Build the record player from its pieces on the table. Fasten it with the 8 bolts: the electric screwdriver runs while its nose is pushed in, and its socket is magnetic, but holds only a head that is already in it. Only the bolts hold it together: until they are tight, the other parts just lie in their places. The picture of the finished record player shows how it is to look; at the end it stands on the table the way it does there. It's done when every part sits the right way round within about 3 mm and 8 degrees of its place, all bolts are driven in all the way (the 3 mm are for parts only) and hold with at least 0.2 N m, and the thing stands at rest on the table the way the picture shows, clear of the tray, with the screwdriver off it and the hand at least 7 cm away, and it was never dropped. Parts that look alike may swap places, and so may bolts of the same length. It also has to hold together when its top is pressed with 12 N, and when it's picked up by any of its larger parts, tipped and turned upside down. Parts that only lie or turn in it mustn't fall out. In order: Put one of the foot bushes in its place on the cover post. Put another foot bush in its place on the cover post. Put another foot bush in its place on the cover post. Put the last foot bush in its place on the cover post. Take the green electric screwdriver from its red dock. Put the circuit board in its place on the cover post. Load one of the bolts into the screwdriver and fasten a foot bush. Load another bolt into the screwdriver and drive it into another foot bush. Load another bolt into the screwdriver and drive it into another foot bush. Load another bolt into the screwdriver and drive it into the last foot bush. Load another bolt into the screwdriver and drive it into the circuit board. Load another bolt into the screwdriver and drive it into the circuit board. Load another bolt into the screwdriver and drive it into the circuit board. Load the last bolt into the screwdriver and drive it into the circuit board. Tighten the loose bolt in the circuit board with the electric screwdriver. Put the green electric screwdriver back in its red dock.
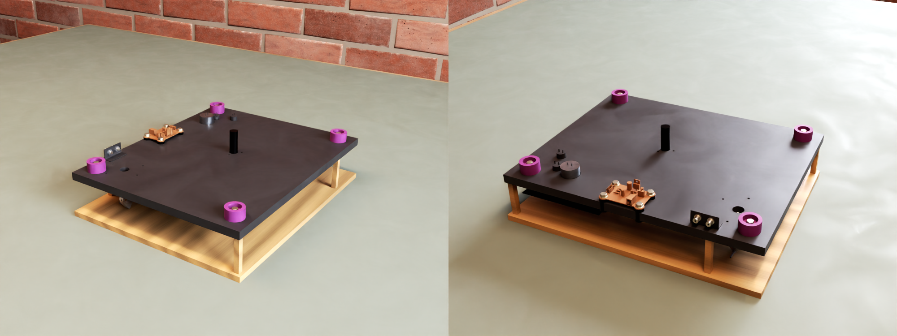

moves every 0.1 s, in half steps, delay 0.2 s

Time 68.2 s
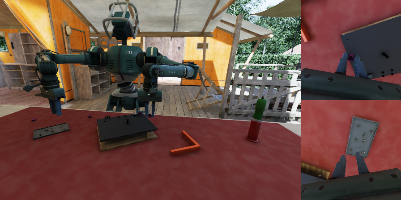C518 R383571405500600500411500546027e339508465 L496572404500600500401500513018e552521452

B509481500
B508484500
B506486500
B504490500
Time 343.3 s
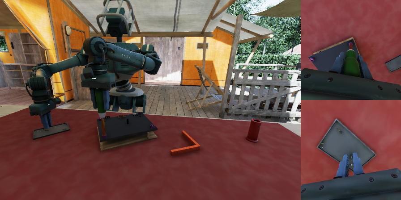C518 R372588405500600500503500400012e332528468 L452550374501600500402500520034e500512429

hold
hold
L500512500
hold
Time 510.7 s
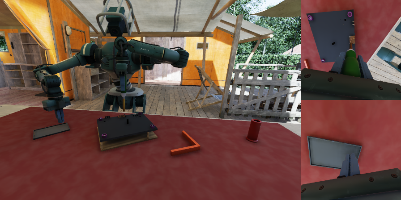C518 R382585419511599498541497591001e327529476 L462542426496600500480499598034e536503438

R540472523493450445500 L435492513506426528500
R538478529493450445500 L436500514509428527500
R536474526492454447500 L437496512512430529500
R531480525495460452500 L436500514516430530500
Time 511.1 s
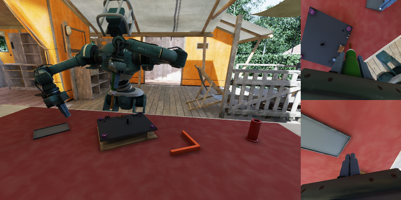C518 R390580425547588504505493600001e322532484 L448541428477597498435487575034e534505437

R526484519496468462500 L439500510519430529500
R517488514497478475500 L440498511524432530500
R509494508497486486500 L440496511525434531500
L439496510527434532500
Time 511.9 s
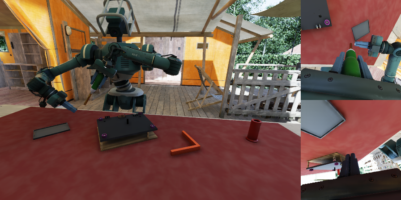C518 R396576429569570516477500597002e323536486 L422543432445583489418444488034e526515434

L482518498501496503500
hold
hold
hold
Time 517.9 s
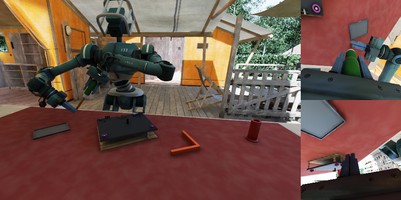C518 R395577429568571516478500597001e322536486 L414550433443581487421442481034e518521433

L498504499
L502498501
L505492503
L503494502
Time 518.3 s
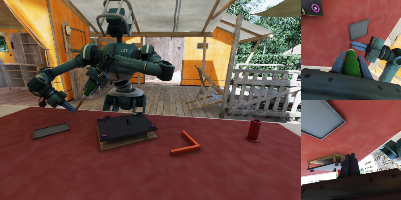C518 R395577429568571516477500597002e322536486 L414550433443581487421442481034e519520433

hold
L498498499
hold
hold
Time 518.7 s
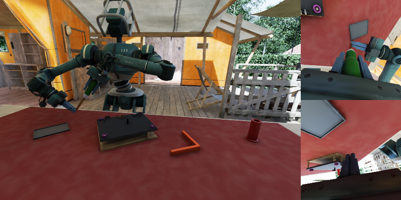C518 R396576429569571516477500597002e323536486 L415550433443581487421442481034e519520433

hold
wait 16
R502500501501500498515
R502502501501500498510
hold
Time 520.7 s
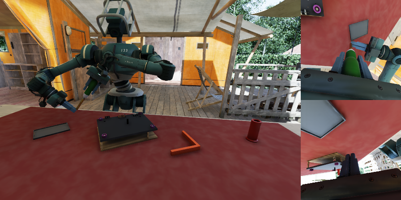C518 R396576429569571516477500597002e323536486 L415549433443581487421442481034e519520433

hold
hold
hold
hold
hold
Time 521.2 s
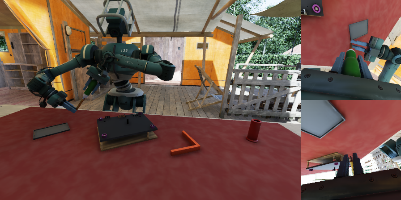C518 R396577429569570516477500597012e323536486 L414549433443581487421441481034e519520433

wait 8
R500498500
R486486500498500503500 L512484503498502499500
R467468500496500509500 L528464504497506498500
R449454517494500527500 L541460503488526490500
R437446538490500548500 L546474499480550480500
R431442551486500562500 L544486495474564474500
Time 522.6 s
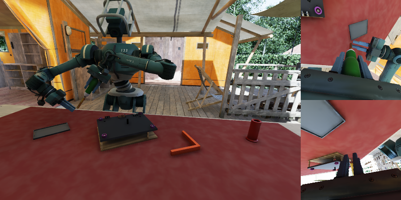C518 R391572429566574515477501597012e320532488 L418545433444582488420442485034e523516433

R429440551484500566500 L543490492471566474500
R431442548486500562500 L543492492470568473500e507464500
R440446542487500556500e489454510 L543494489470570473500
R455458533492500542500 L543494489472570473500
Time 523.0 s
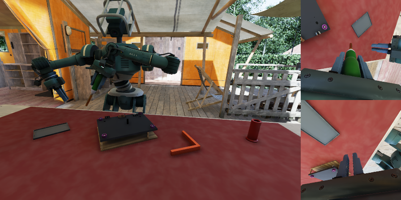C518 R377560440529596506477501597012e314520493 L427542432455589495415459533034e525509433

R469472523493500529500 L545494489476572475500
R482488512497500515500 L544494491480574475500
L543490489484574477500
L541490491488574478500
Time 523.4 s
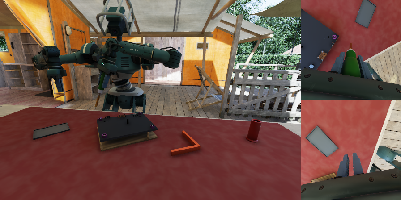C518 R369552446502600499477501597012e313515494 L437541430470595497439484577034e527504434

L543490492491574477500
L543490492493576478500
L540492493493576478500
L537500491494568480500
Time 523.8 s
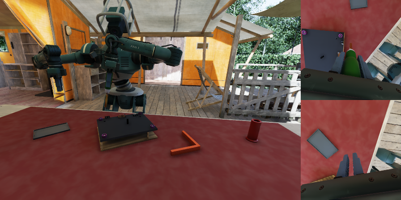C518 R369552446501600500477501597012e313515494 L446539429486599501486497599034e527501434

L533512490495560482500
L522522493496540488500
L511526498497520493500
L502518501
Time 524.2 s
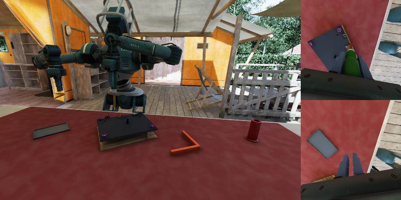C518 R369552446501600500477501597012e313515494 L453541427500600500532500595034e527501434

L500508500
hold
hold
hold
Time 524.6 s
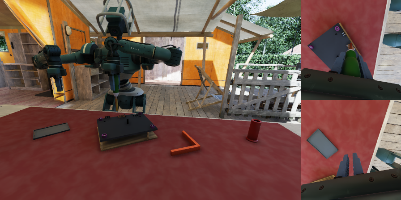C518 R369552446501600500477501597012e313515494 L454544427501600500537500593034e527502434

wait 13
L502502501
L504504500
L507508500
L508508498
L506508499
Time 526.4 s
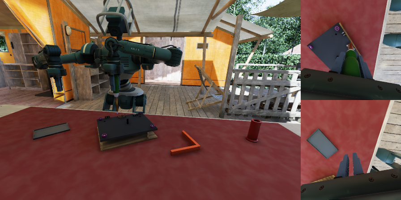C518 R369552446501600500477501597012e313515494 L454545427501600500537500593034e528503434

L503506499
L500506500
L500504500
L500504500
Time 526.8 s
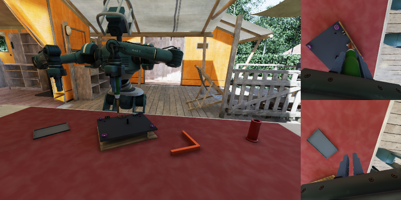C518 R369552446501600500477501597012e313515494 L455547427501600500537500593034e528504434

L500504500
L500504500
L500504500
L500506500
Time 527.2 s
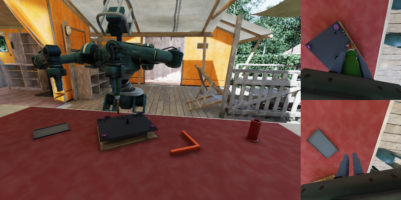C518 R369552446501600500477501597012e313515494 L455548426501600500537500593034e529505434

L500506500
L500506500
L500506500
L502504501
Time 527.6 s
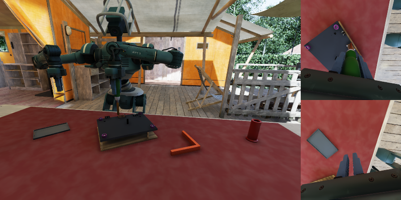C518 R369552446501600500477501597012e313515494 L455550426501600500537500593034e529505435

L500498500
hold
hold
hold
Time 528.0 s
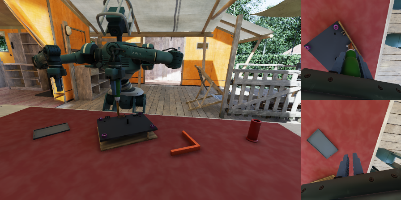C518 R369552446501600500477501597012e313515494 L455550426501600500537500593034e529505435

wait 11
L502502501
L502506501
L503510499
L501512498
hold
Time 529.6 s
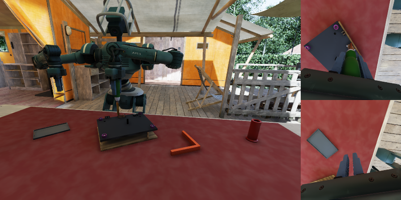C518 R369552446501600500477501597012e313515494 L455550426501600499537500593034e529506435

hold
hold
L502508501
hold
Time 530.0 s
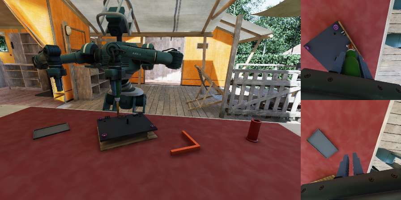C518 R369552446501600500477501597012e313515494 L455550426501600500537500593034e529506435

L502510501
hold
hold
hold
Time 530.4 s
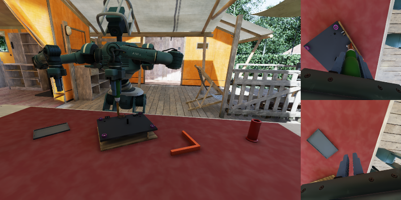C518 R369552446501600500477501597012e313515494 L455551426501600500537500593034e529506435

hold
L502510501
hold
hold
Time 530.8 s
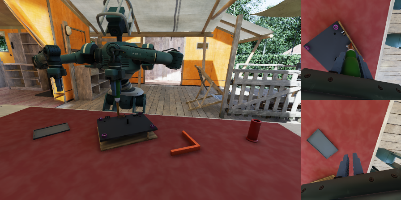C518 R369552446501600500477501597012e313515494 L455551426501600499537500593034e529506435

hold
hold
hold
hold
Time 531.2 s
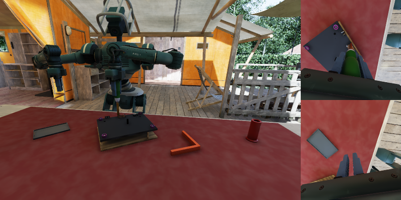C518 R369552446501600500477501597012e313515494 L455551426501600499537500593034e529506435

Le492554502
hold
L501510498
hold
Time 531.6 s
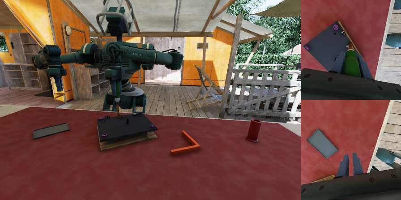C518 R369552446501600499477501597012e313514494 L455551427501600499537501593034e528513435

hold
L502508501
hold
L502510501
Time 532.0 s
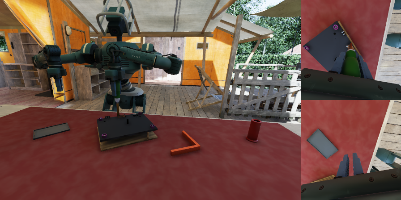C518 R369552446501600500477501597012e313514494 L455551426501600500537500593034e528513435

hold
hold
hold
hold
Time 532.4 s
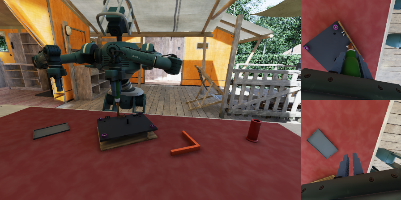C518 R369552446501600500477501597012e313514494 L455551426501600499537500593034e528513435

L500510500
hold
hold
hold
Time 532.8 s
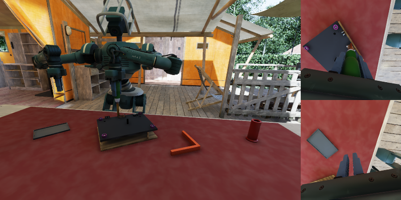C518 R369552446501600500477501597012e313514494 L455552426501600499537500593034e528513435

hold
hold
hold
L502510501
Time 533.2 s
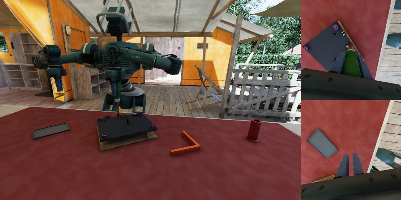C518 R369552446501600500477501597012e313514494 L455552426501600499536500593034e528513435

hold
hold
hold
hold
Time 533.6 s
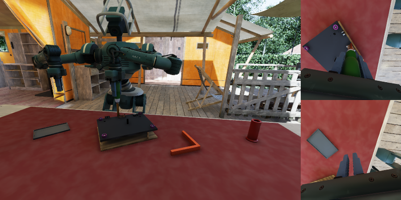C518 R369552446501600500477501597012e313514494 L455552426501600499537500593034e528513435

hold
hold
hold
hold
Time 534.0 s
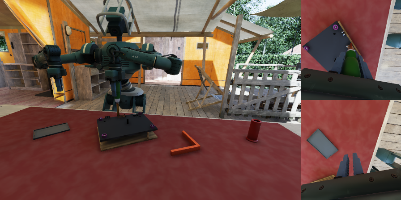C518 R369552446501600500477501597012e313514494 L455552426501600499537500593034e528513435

hold
hold
hold
hold
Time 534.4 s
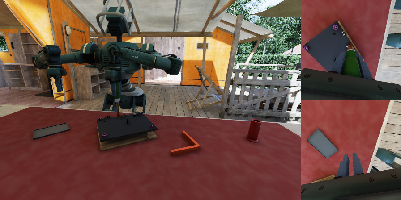C518 R369552446501600500477501597012e313514494 L455552426501600499537500593034e528513435

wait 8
L500506500
L500496500e499490497
L500492500e501480498
L500494500
Le503482499
L502494501
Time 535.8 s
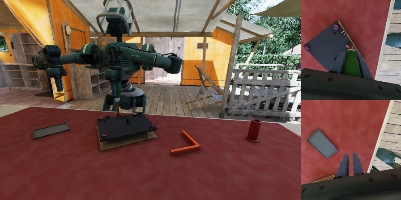C518 R369552446501600500477501597012e313514494 L455551426501600500537500593034e528511435

hold
L500492500
L500492500
L500494500
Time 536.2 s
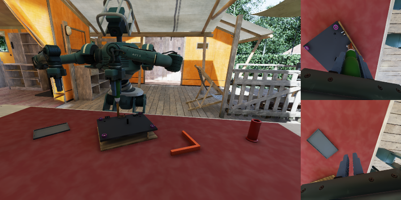C518 R369552446501600500477501597012e313515494 L455550426501600500537500593034e528509435

L500494500
hold
hold
hold
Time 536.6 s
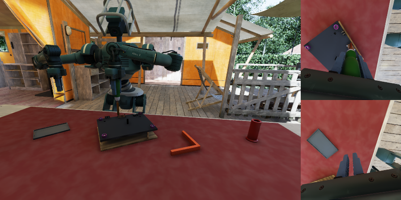C518 R369552446501600500477501597012e313515494 L455549426501600500537500593034e528508434

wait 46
L500490500e500488500
L503464502e503460499
L512446508
L530460520e530470512
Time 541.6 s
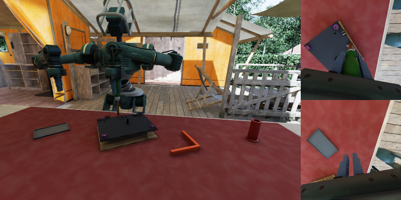C518 R369552446501600500477501597012e313514494 L455548426501600500537500593034e528505434

Re500500500 L542484527501500498500
L530510520
L510520507
L498512499
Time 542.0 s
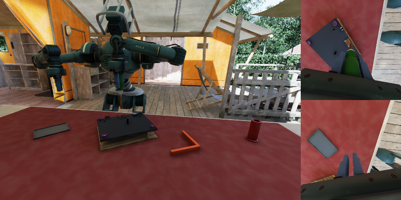C518 R369552446501600500477501597012e313515494 L462542430502600500536500593034e534503437

hold
hold
hold
hold
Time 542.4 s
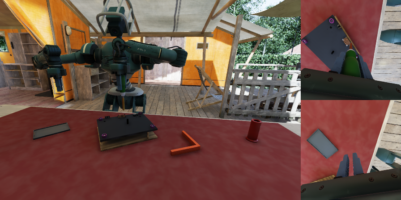C518 R369552446501600500477501597012e313515494 L462544431502600500537499593034e534503437

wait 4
R500498500 L500496500
Re500512496
Re501522491
Re501526491
R500498500e503522492 L500496500
hold
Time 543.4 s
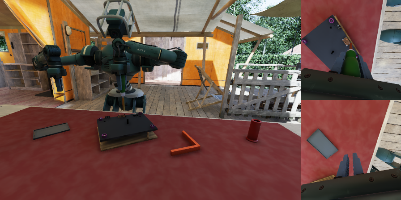C518 R369552446501600499477501597012e313518492 L462544430502600500537499593034e534506437

R500502500e500514496 L500502500
L500500500
hold
hold
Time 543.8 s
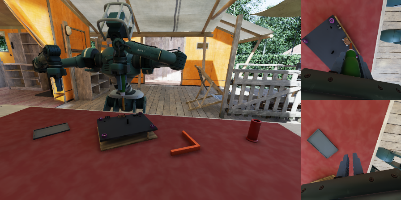C518 R369552446501600500477501597012e313521492 L462545431502600500537499593034e533508437

hold
hold
hold
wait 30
Le503494502
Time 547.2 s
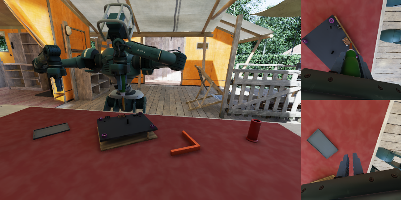C518 R369552446501600500477501597012e313521491 L462544431502600500537499593034e533508437

L501502498
L505504496e508494505
Re499492502 L508506495
L505508496
L501510498e506494502
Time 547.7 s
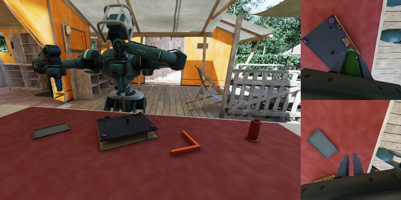C518 R369552446501600500477501597012e314522491 L462545430502600500537499593034e535507438

L500512500
L500508500
L501508503
L500506500
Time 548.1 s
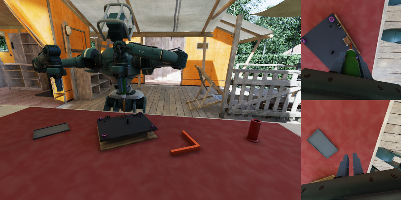C518 R369552446501600500477501597012e313520492 L463547430502600500537499593034e535506438

L500506500e503498502
L500508500
L500508500
L500508500
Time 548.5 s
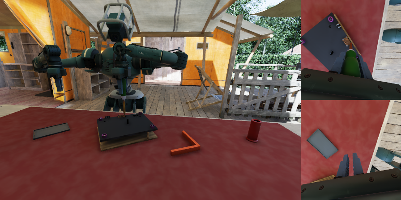C518 R369552446501600500477501597012e313521491 L463549430502600500537499593034e536507438

L500508500
L500498500
hold
hold
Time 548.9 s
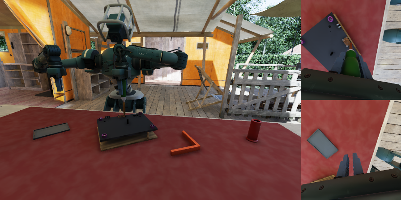C518 R369552446501600500477501597012e313521491 L463550430502600500537499593034e536507438

hold
hold
hold
hold
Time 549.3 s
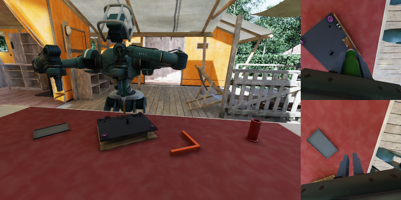C518 R369552446501600500477501597012e313521491 L463550430502600500537499593034e536507438

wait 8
L501502498
L499506497
L501510498
L503512499
L502508501
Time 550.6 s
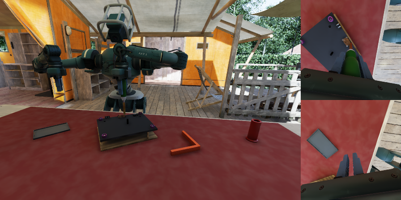C518 R369552446501600500477501597012e313521491 L463550430502600500536499593034e535507438

L503506502
L501506503
L501508503
L499508502
